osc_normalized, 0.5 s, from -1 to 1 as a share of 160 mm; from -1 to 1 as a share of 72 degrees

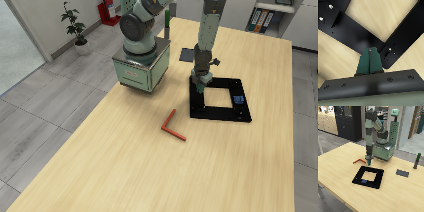R 327 -12 92, 12 6 -99, 91 -41 9, 6. Camera 394 -654 743, -26 55 -79, 91 42 -1

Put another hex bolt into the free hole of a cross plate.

[0.044, -0.400, -0.137, 0.267, -0.179, -0.148, 0.87]
